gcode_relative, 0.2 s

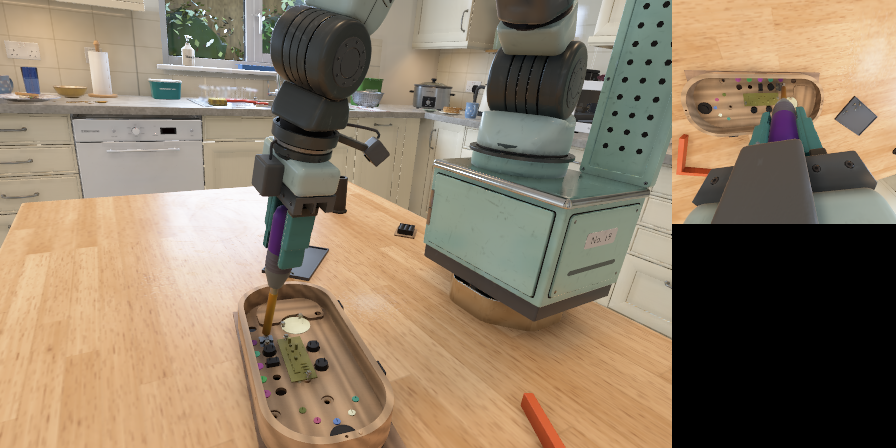R 431 -6 169, 7 -20 -98, 5 -98 20, 34. Camera 606 414 370, -47 -81 -35, -87 48 7

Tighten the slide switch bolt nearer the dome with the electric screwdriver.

G91 G1 X0.0 Y0.0 Z-2.1 A0.0 B0.0 C0.0 S0.0
